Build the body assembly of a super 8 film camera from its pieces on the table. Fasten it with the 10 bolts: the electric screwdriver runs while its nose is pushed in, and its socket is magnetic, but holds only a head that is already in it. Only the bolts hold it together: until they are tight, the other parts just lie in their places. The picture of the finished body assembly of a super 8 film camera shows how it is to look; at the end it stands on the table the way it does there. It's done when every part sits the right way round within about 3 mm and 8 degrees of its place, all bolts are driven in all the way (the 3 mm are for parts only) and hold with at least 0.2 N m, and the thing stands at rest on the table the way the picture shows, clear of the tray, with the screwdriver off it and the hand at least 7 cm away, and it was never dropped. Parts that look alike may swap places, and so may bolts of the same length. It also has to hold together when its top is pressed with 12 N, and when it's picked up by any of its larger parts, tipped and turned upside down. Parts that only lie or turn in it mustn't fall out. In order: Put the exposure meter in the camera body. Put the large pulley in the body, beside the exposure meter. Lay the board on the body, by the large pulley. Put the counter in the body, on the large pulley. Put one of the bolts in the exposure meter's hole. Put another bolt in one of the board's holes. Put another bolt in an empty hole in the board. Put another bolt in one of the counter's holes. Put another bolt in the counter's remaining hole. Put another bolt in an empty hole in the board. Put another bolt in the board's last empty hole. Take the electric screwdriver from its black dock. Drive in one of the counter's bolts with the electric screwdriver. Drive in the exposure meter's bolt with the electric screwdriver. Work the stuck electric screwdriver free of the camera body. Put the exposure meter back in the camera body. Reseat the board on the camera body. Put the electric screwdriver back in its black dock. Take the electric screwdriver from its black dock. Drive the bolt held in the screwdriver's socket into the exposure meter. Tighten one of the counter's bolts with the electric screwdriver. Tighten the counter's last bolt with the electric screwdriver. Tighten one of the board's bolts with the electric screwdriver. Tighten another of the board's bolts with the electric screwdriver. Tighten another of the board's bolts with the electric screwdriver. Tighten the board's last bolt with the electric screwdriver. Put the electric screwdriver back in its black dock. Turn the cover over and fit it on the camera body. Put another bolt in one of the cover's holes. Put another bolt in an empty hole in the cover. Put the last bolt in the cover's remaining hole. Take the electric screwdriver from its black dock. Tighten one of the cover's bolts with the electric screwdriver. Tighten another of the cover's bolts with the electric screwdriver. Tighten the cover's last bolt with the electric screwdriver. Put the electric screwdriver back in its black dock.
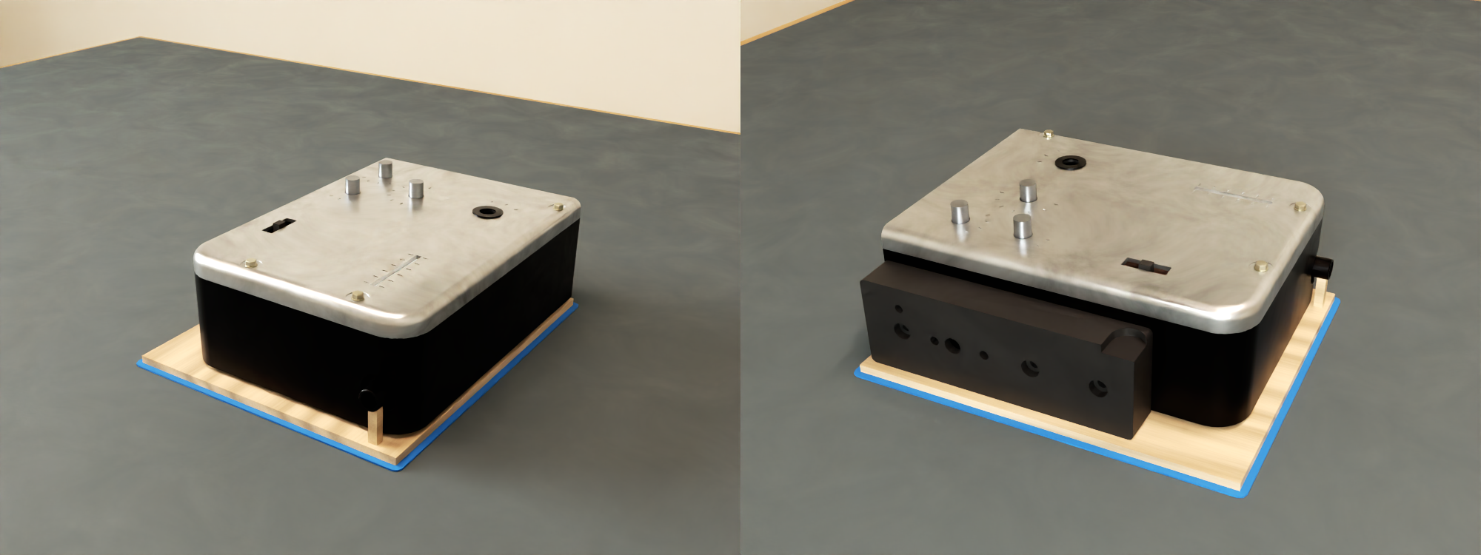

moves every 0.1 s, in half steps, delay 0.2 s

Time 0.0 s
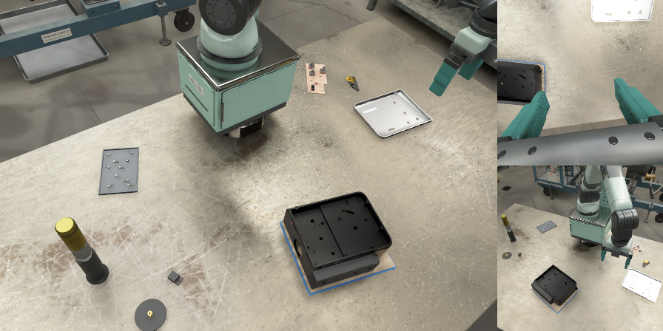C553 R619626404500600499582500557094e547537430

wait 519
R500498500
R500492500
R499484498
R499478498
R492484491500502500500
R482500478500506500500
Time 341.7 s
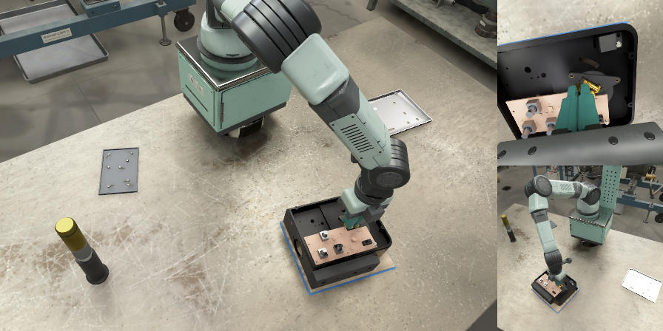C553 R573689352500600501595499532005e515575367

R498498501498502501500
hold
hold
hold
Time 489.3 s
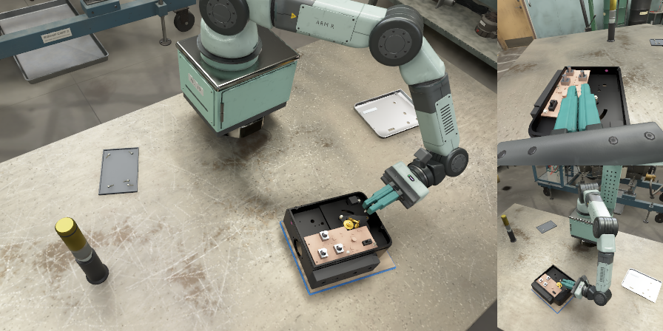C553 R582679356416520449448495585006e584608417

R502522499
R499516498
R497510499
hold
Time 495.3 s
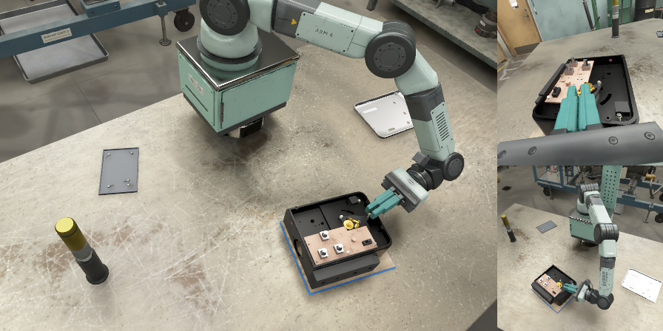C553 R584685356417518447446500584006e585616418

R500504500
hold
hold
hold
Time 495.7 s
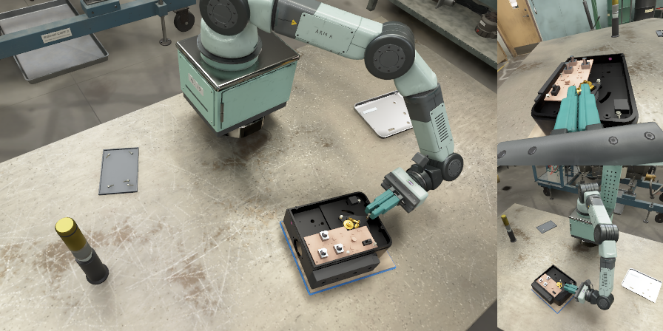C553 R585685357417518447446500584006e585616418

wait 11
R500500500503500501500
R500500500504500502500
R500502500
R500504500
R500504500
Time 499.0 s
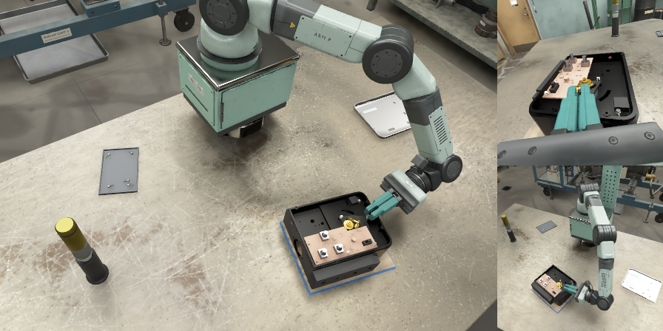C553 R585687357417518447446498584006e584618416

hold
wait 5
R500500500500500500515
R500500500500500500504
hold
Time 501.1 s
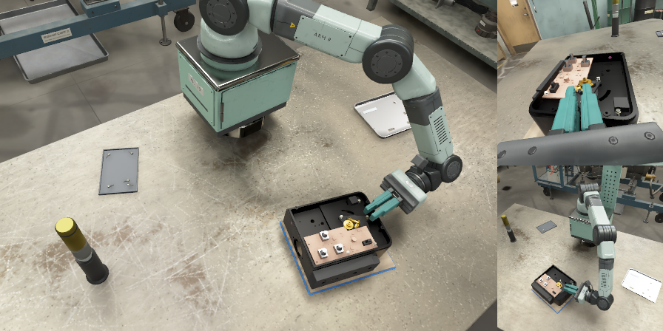C553 R585687357417518447446498584010e584618416

hold
hold
hold
hold
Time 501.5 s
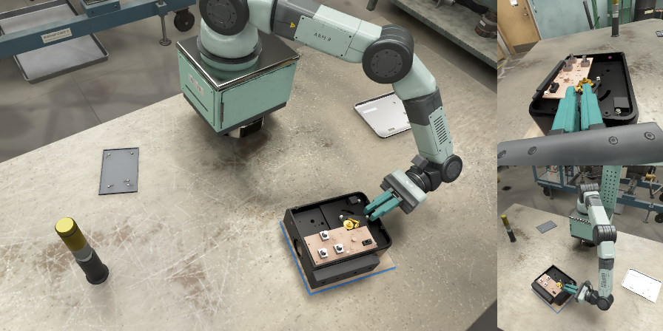C553 R585687357417518447446498584010e584618416

hold
hold
hold
hold
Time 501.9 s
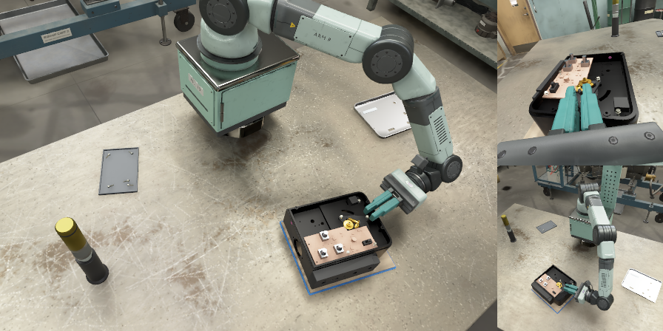C553 R585687357417518447446498584010e584618416

hold
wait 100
R500496500
R500490500
R500482500502498499500
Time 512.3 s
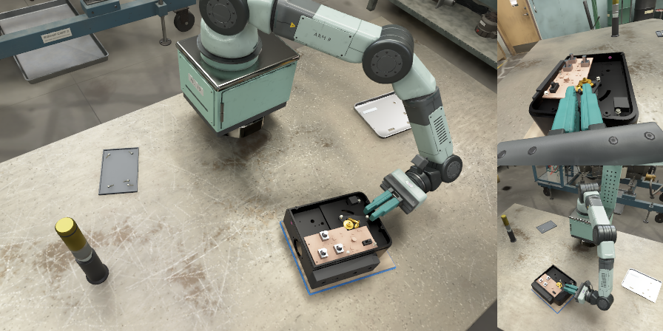C553 R585687357417518447446498584010e584618416

R500476500504498500503
R496480498517498497500
R492490495532498492500
R487496494549492488500
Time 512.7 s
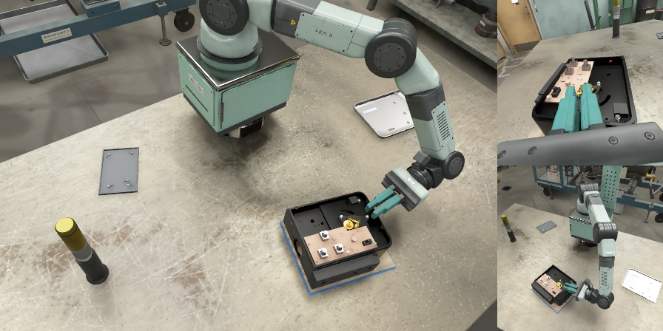C553 R585683357418519447445497584010e584613416

R484496493565486483500
R484496493570480480500
R483496492572476476500
R484498493569470474500
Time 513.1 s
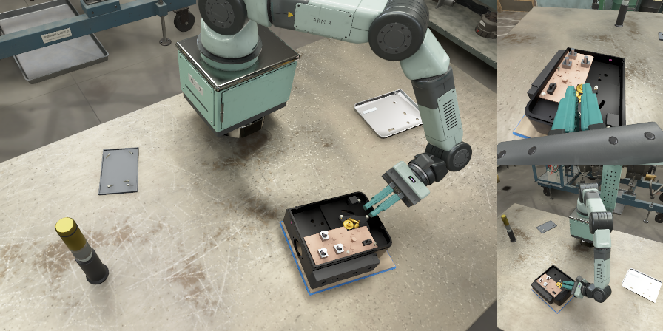C553 R582682356423543453439474575013e579596409

R484498493566466471500
R485500495561462469500
R484500493556458465500
R486500492551454461500
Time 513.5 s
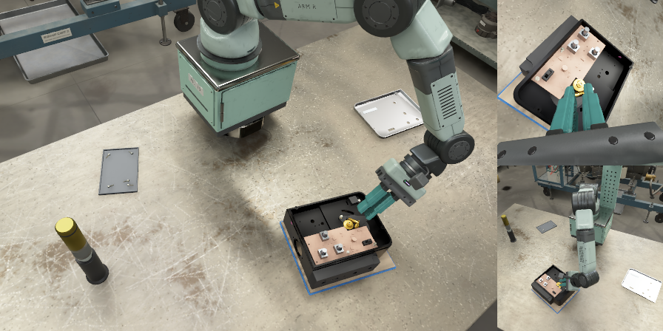C553 R578681354443576469419456540013e563575396

R486500492547452459500
R487502494540454459500
R487502494531458459500
R488502496522466467500
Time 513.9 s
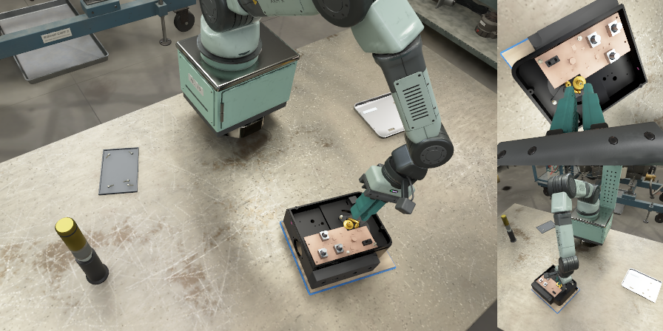C553 R575681353478597491403478490013e534564380

R492504498513478480500
R497508499505490490500
R500512500502498496500
R500512500
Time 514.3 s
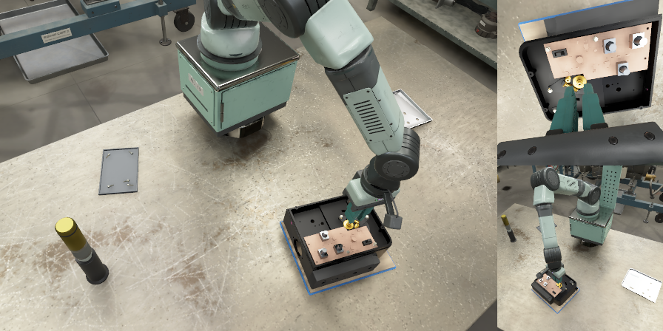C553 R573681352498600502405499468013e521565374

R500508500
R500504500
hold
hold
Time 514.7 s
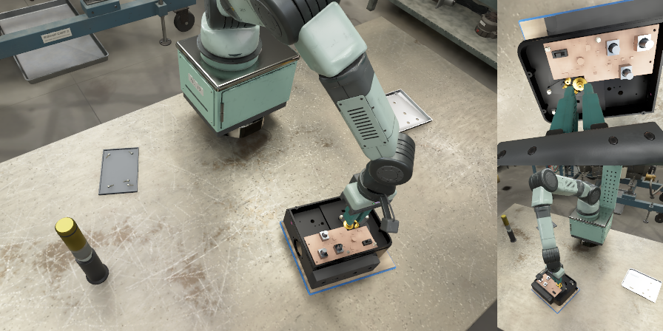C553 R573684352500600504406501467013e520567373

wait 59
R500502500
R500508500
R500512500500498500500
R500516500
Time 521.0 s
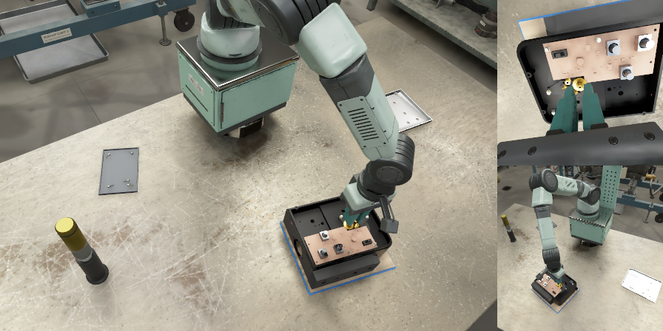C553 R573684352500600503406501467013e521567373

R500518500
R500518500
R500514500
R501508502
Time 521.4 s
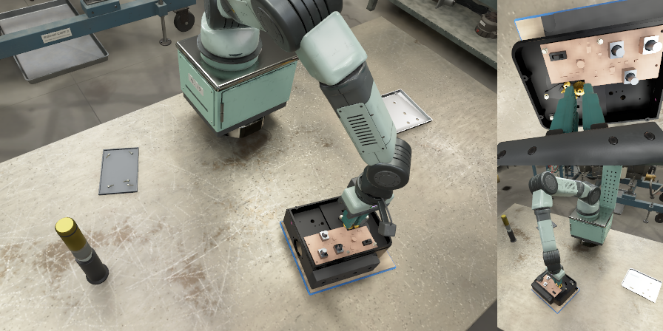C553 R573688352500600503406501466013e521569372

R501504502500500500487
hold
hold
hold
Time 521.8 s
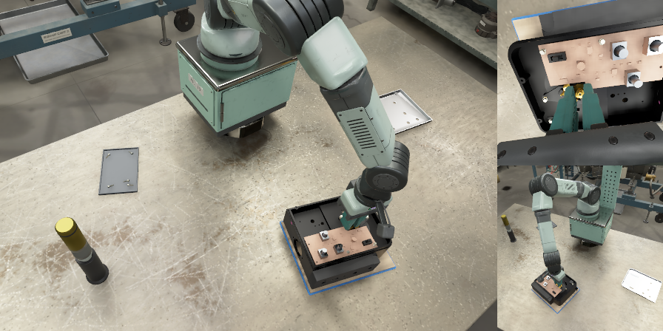C553 R573689352500600504406501466013e522571371

hold
hold
hold
hold
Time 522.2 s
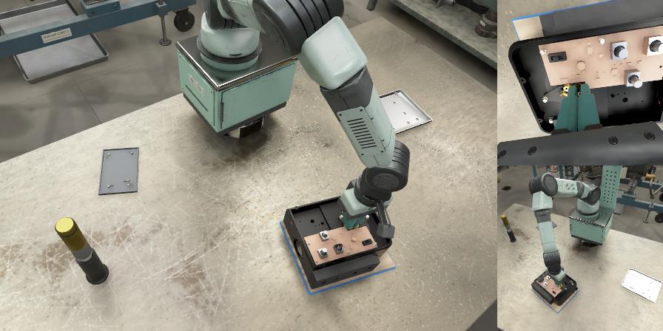C553 R573689352500600503406501466005e522571371

hold
hold
Re489506493
hold
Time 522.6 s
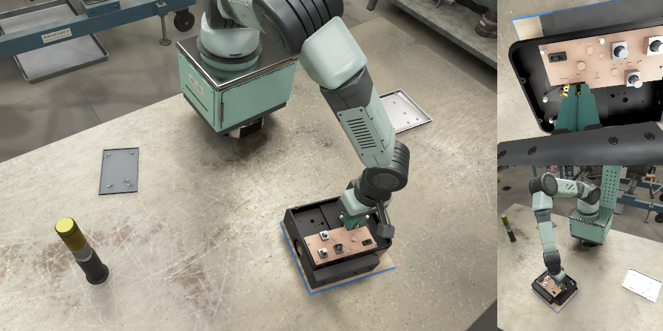C553 R573689352500600503406501466005e522571371

hold
hold
hold
hold
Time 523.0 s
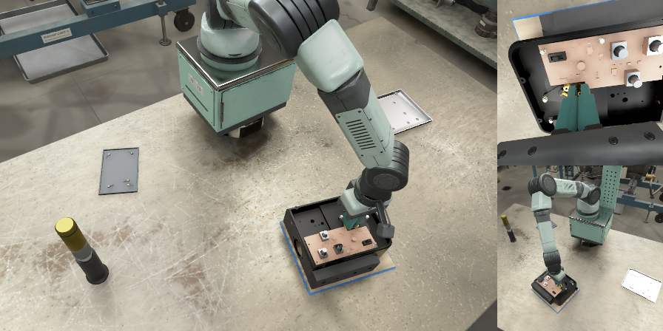C553 R573689352500600503406501466005e521571371

hold
hold
hold
hold
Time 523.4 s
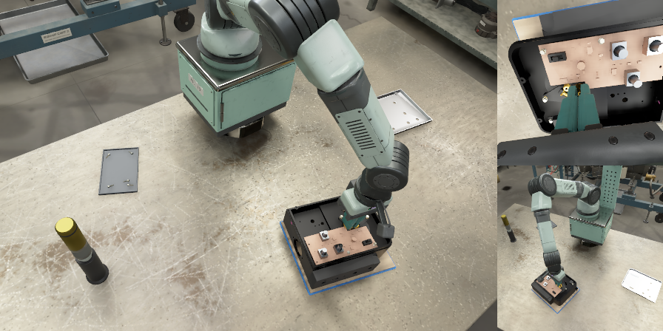C553 R573689352500600503406501466005e521571371

R500500500499502498500
R500500500497502499500
R500500500498502501500
R501500502498502501500
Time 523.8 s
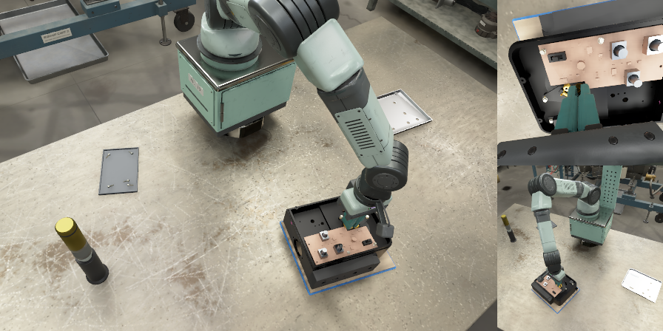C553 R573689352501600503406502467005e521571371

hold
R499498503497502499500
hold
R500500500498502501500
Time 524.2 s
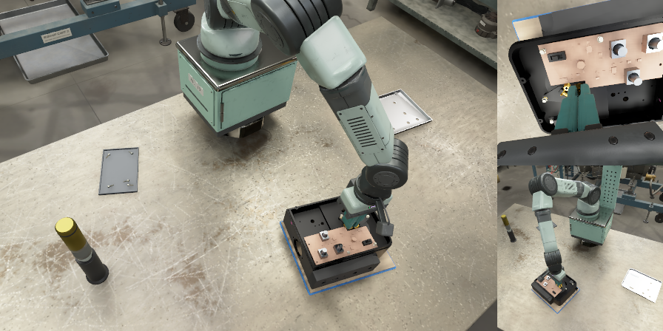C553 R573689352500600502405501468005e522570371

R500500500
hold
hold
hold
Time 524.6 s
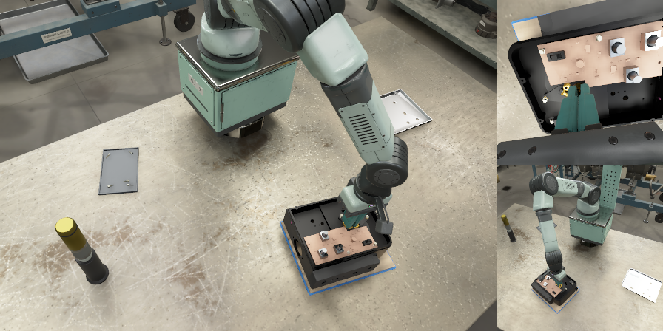C553 R573689353500600500405500469005e522569372

hold
hold
hold
hold
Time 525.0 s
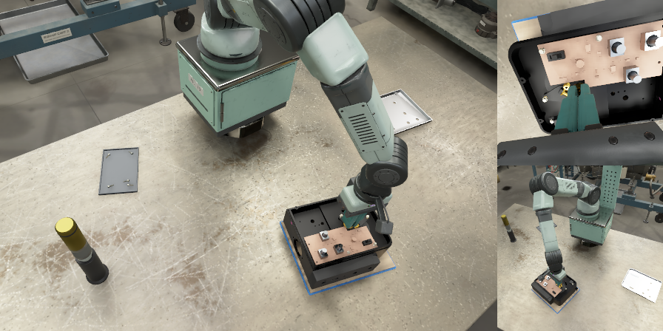C553 R573689353500600500405500469005e522569372

hold
hold
hold
hold
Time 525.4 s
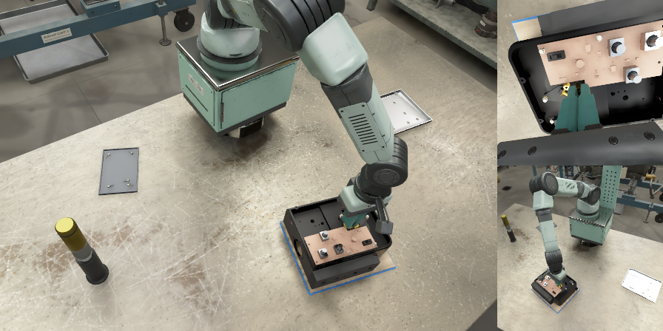C553 R573689353500600500405500469005e522569372

hold
R500500500500500500514
R500500500500500500508
hold
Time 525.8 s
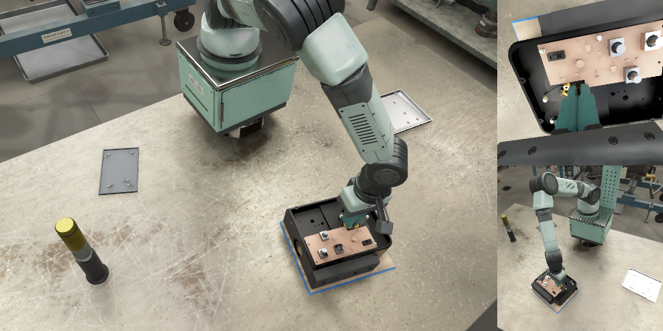C553 R573689353500600500405500469005e522569372

hold
hold
hold
hold
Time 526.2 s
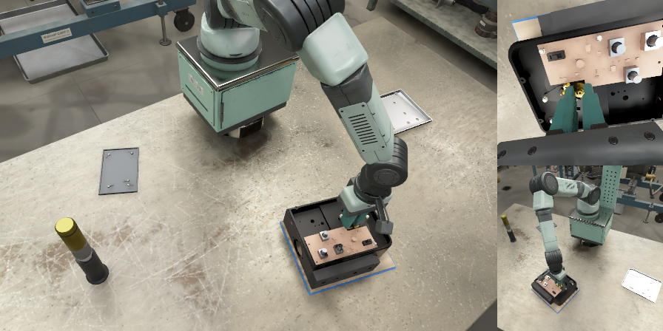C553 R573689353500600500405500469013e522569372

hold
hold
hold
hold
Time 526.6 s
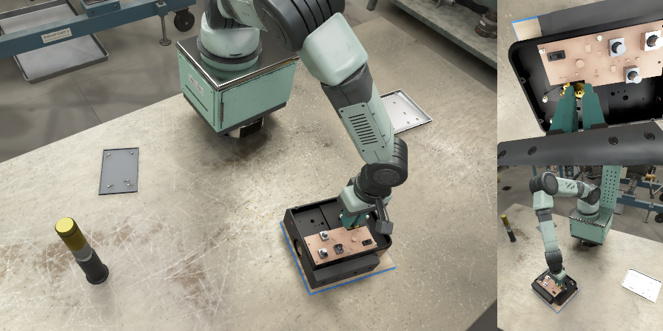C553 R573689353500600500405500469013e522569372

hold
hold
hold
hold
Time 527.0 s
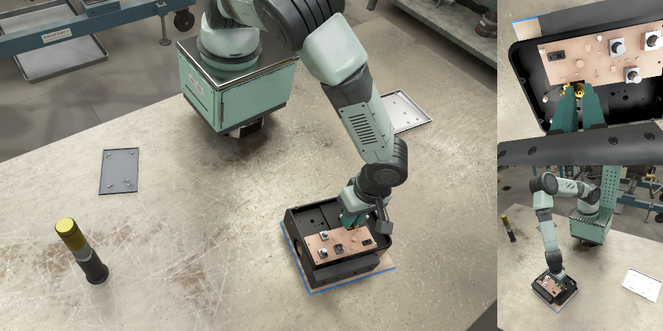C553 R573689353500600500405500469013e522569372

hold
hold
hold
hold
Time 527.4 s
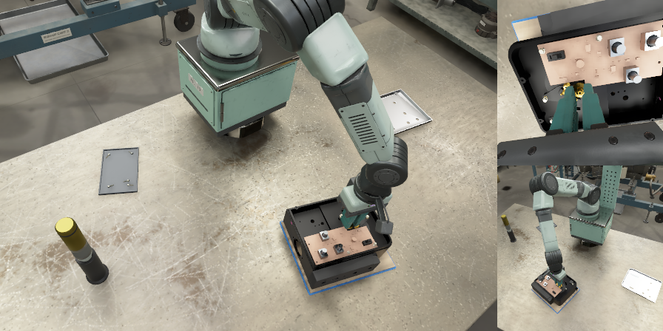C553 R573689353500600500405500469013e522569372

hold
hold
hold
hold
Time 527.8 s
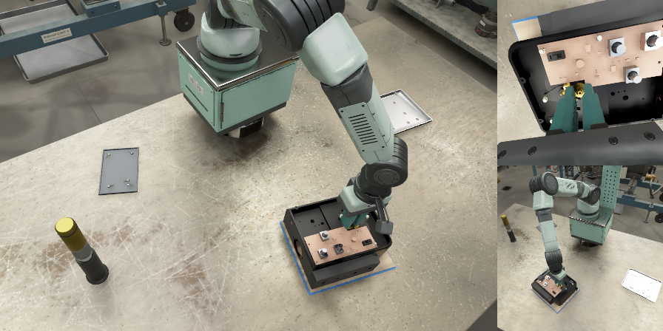C553 R573689353500600500405500469013e522569372

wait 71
R500498500
R500494500
R500488500
R497482499
R487480498497496502495
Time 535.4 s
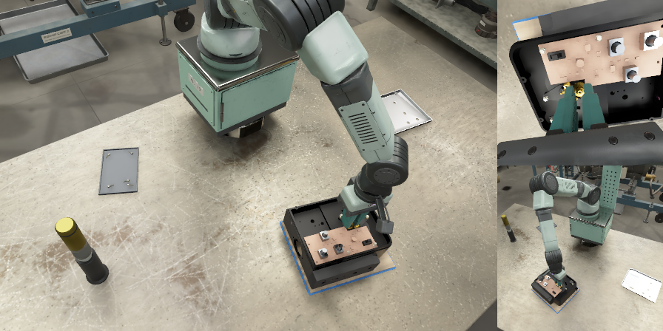C553 R573688353500600500405500469013e522569372

R468486494495490508500
R445492492494486513500
R420496489493480519500
R403496487494474520500
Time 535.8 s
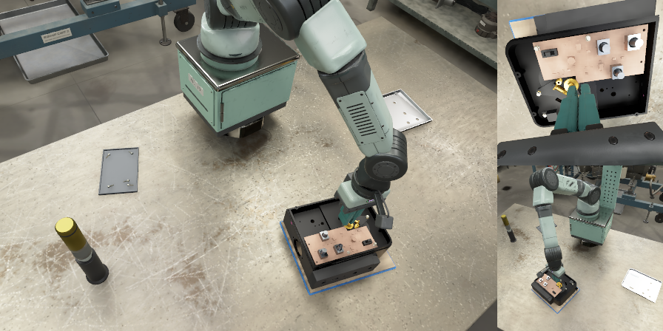C553 R568685352496600498407496465006e521566374

R394496488498472523500
R393496494500472523500
R387496497505472523500
R390498500508472521500
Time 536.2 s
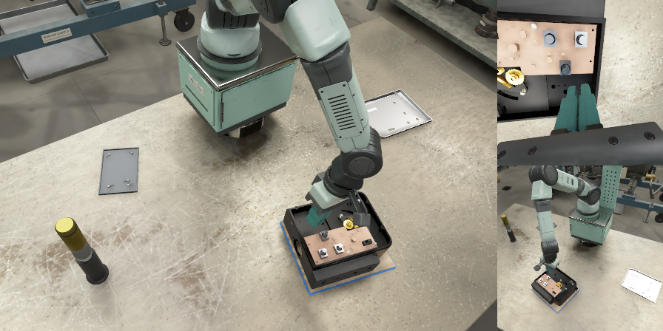C553 R547684349482598492417480448006e516561376

R389500503513474520500
R394500507515474517500
R391502511517474513500
R392504515518476510500
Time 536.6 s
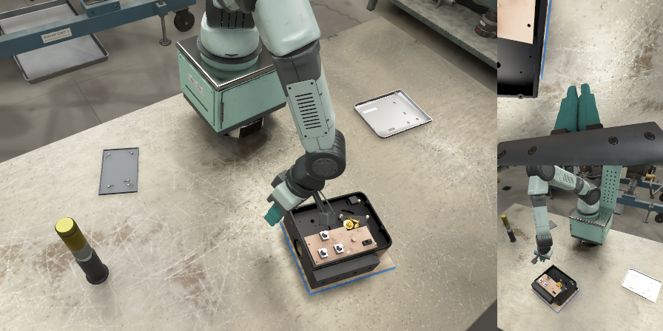C553 R523683350469595494433474431006e508558376

R389504519520476506500
R391504521521474503500
R396504522522476501500
R394506526521476496500
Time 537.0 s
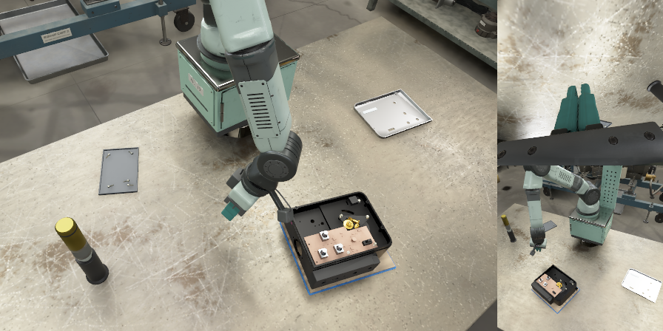C553 R499684353464593501449481416006e495557377

R396506529519474493500
R402506532518474491500e417500526
R403508534516474488500
R406510537515474486500
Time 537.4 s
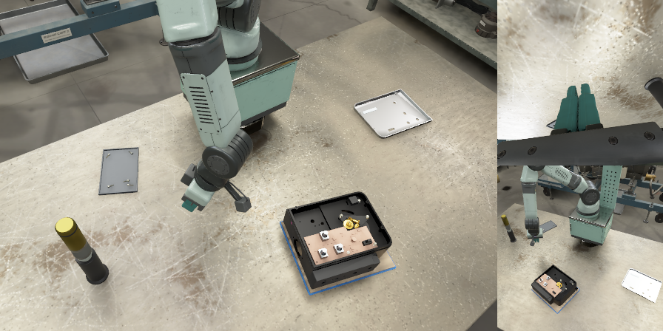C553 R477685359466594508466496406006e480556380

R404512538513474483500
R406514542511474479500
R410514544505472478500
R414516544501472478500
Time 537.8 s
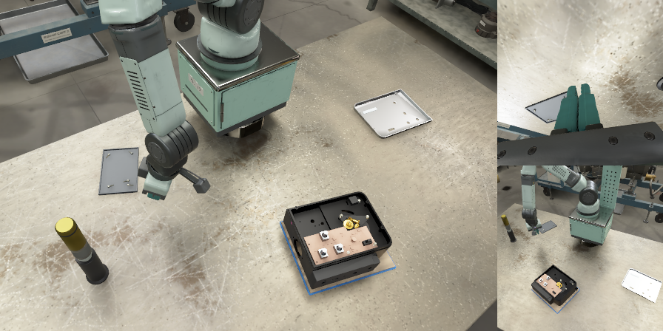C553 R453688368476596513487510401006e456557391

R416516547496472479500
R422516549493472478500
R430516546490474480500
R441514537489478483500
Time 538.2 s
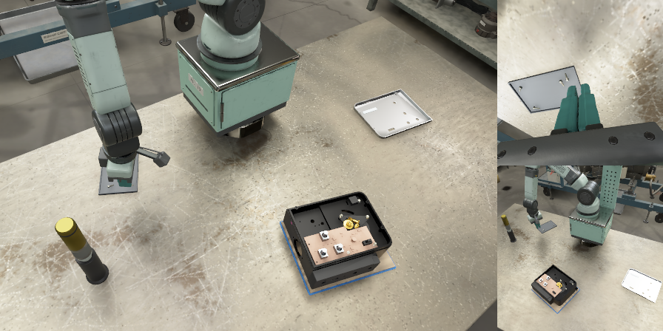C553 R437691377488599508507509401006e442558402

R459510525491484489500
R476508515494492494500
R491510508498496497500
R497508502
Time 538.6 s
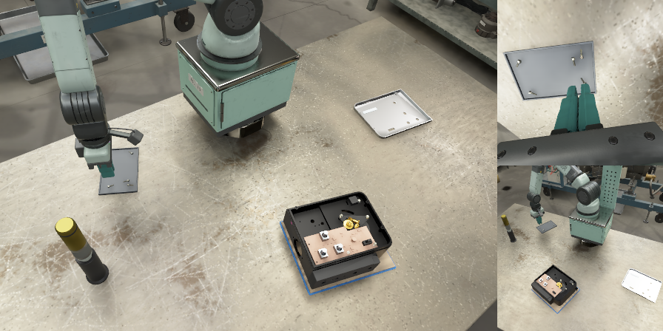C553 R426694384499600500522501402006e427563421

R500504500
R500502500
R500502500
hold
